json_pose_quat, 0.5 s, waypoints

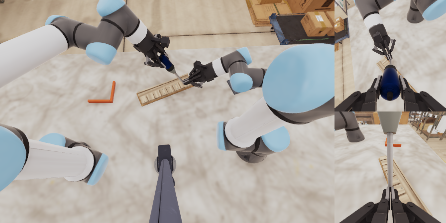R 387 -134 114, 0 80 -60, 100 0 0, 2. L 388 -12 280, -1 -53 -85, -92 34 -20, 36. Camera -100 -3 841, 41 -2 -91, -6 -100 0
{"right": {"position": [0.387, -0.134, 0.114], "rotation": [0.317, -0.634, -0.630, -0.317], "gripper": 0.002}, "left": {"position": [0.388, -0.012, 0.280], "rotation": [0.154, 0.528, -0.804, 0.228], "gripper": 0.036}}

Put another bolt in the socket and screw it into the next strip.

{"right": {"position": [0.388, -0.140, 0.118], "rotation": [0.318, -0.632, -0.632, -0.317], "gripper": 0.017}, "left": {"position": [0.388, -0.012, 0.281], "rotation": [0.154, 0.528, -0.804, 0.226], "gripper": 0.026}}
